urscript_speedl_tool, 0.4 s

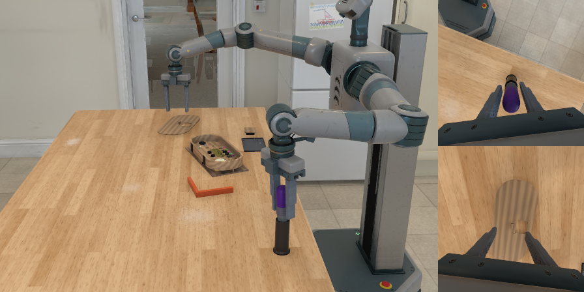R -201 719 2337, 2 100 -3, 97 -3 -23, 80. L 168 673 1254, 6 100 4, 53 0 -85, 49. Base. Camera 1562, 0 36 93, 100 1 0

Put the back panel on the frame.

speedl(in_tool([0.000, 0.000, 0.000, 0.00, 0.00, 0.00]), a=5) # right
rq_move(96) # right
speedl(in_tool([-0.001, 0.000, 0.001, 0.00, 0.00, 0.00]), a=5) # left
rq_move(135) # left
set_base([0.000, 0.000, 0.000])
